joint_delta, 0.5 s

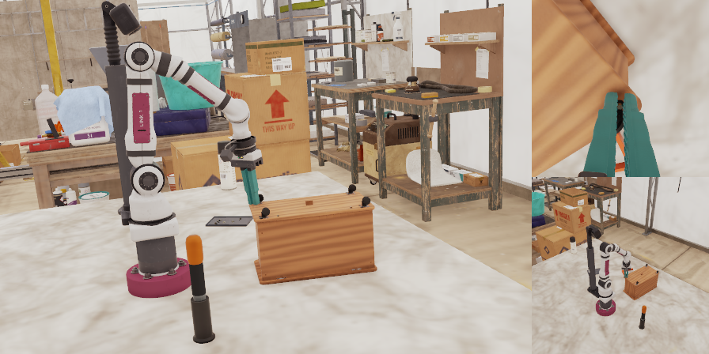R joints -1 -3 133 -9 51 -53, 273 16 189, 10 5 -99, -61 79 -2, 6. Camera -60 -1504 608, 23 95 -22, 96 -25 -8

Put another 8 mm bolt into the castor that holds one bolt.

R500501501501499500515
